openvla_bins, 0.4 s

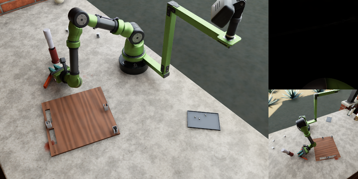R -441 -114 1371, -69 -34 64, -71 52 -48, 20. Camera 970, 0 -68 -74

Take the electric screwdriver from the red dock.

131 125 122 128 128 128 55
